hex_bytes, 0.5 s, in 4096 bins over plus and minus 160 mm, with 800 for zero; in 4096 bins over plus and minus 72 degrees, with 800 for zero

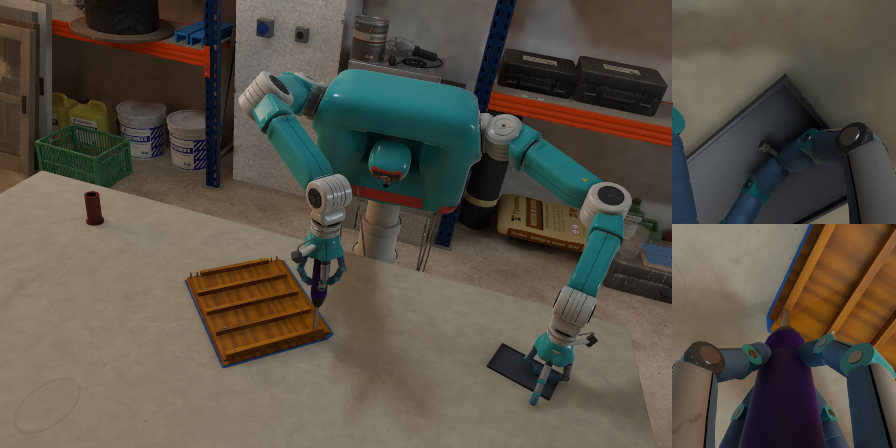R 53 746 954, 2 100 0, -14 1 99, 29, tips 0 -21 123, 21 0 122, 0 22 122, -21 0 122. L 579 914 886, 0 100 0, 86 0 -52, 0, tips 0 6 110, 92 0 112, 0 -6 110, -95 0 109. Base. Camera 915, 6 53 85, 99 -12 0

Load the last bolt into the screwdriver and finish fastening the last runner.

7F87F680D800800800E35800800800800800800800800800800800800800800800800800800FFF8007ED7FE7B080083B8008137F286A800848800800800
